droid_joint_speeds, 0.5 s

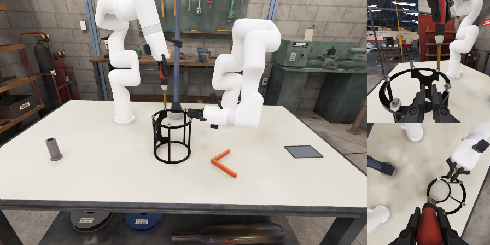R joints 13 -25 20 117 24 83 97, 317 -43 378, -8 26 -96, 92 38 2, 31. L joints -8 12 6 142 79 94 -154, 379 90 204, -18 -98 1, -98 18 -1, 12. Camera 1145 40 559, -89 1 -46, 0 100 3

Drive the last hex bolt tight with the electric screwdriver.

[-0.01, 0.03, -0.01, -0.15, -0.02, 0.12, 0.04, 1.00, 0.00, 0.00, 0.00, 0.00, 0.00, 0.00, 0.00, 0.86]
